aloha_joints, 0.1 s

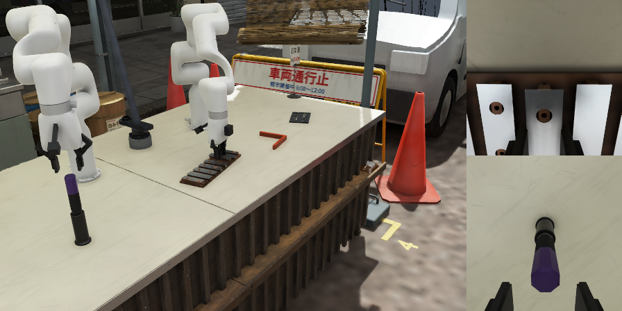R joints 19 -6 -52 116 -5 68 12, 435 -587 257, 0 0 -100, -68 -73 0, 54. L joints 35 12 1 136 0 32 -131, 412 68 47, 0 0 -100, -20 98 -1, 26. Camera 1492 -1143 757, -58 70 -41, 78 63 -3
[0.619, 0.216, 0.020, 2.367, -0.005, 0.551, -2.292, 0.30, 0.335, -0.109, -0.903, 2.029, -0.087, 1.182, 0.217, 0.60]

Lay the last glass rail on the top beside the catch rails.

[0.619, 0.219, 0.020, 2.368, -0.005, 0.548, -2.292, 0.00, 0.335, -0.108, -0.903, 2.029, -0.087, 1.182, 0.217, 0.60]
